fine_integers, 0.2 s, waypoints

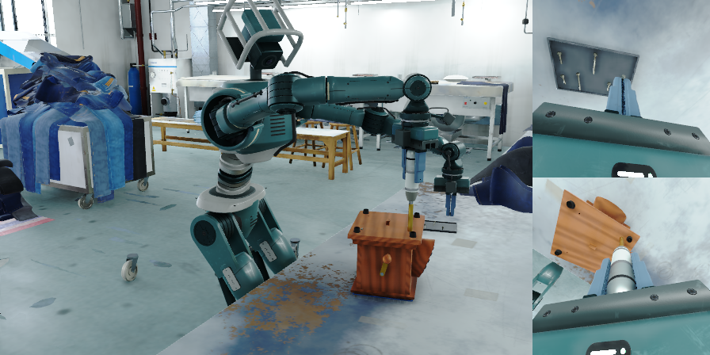R 591 -321 307, 1 0 -100, 77 -64 1, 31. L 620 253 54, 1 -2 -100, 100 6 1, 2. Base. Camera 816 -1626 623, -41 88 -24, 91 42 -2
59103,-32060,30727,28403,13250,90,3137,62046,25250,5421,21456,22720,-107,222,0,0,0

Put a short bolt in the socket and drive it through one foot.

59113,-32091,30182,28459,13248,3,0,61790,23609,7514,22892,20352,-753,488,-1,-19,-1
